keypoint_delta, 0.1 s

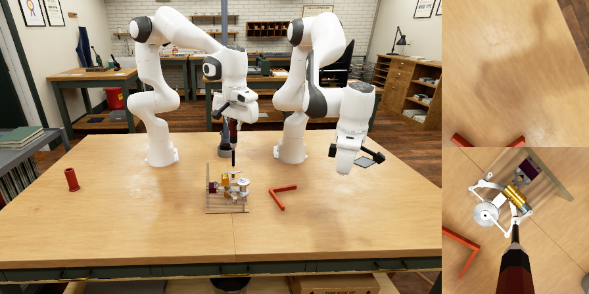R 45 348 914, -1 100 1, -72 -1 69, 29. L 407 445 738, 0 100 0, -47 0 -88, 14. Camera 674, -1 43 90, 100 1 0

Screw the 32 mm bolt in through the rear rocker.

R500503500479500520521501480 L500500500
